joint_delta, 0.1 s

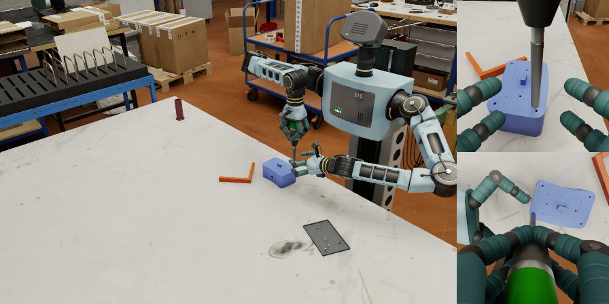R joints 114 32 -92 113 -68 91 -19, 375 -56 210, 1 2 -100, 17 -99 -1, 0, tips 19 -6 126, 19 6 127, -19 13 130, -19 -16 130. L joints 47 52 -71 123 -70 27 -143, 374 -41 105, 5 -95 -30, -100 -6 0, 54, tips 19 35 118, 19 -35 118, -19 -35 118, -19 35 118. Torso joints 580. Base. Camera 1353 833 929, -52 -69 -51, -78 63 -6

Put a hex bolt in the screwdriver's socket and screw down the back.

R498501499503499499502500t499515491i500473480m500464474r500538474 L500501497505496498504501t500500500i500499501m500500500r500500500 B500500500
